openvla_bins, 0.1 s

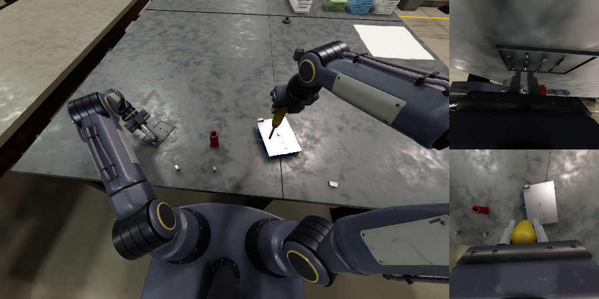R 184 -132 545, -4 15 99, 99 -9 6, 34. L -345 -68 811, 61 67 42, 51 -74 44, 13. Base. Camera 692, 0 -51 -86

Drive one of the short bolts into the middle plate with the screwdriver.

141 136 135 128 132 134 1 128 128 128 128 128 128 31 128 128 128
